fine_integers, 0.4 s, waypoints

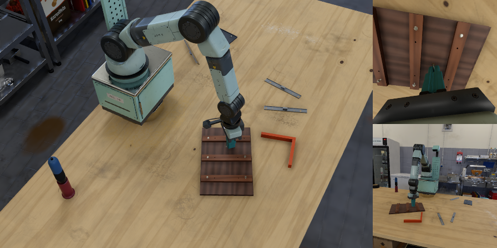R 434 -27 37, 1 0 -100, -73 69 0, 2. Camera 917 -1001 1465, -37 53 -77, 86 51 -6
43415,-2704,3679,-12429,28789,-35,210

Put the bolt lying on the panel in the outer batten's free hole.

43407,-2657,2309,-12239,28959,1,438
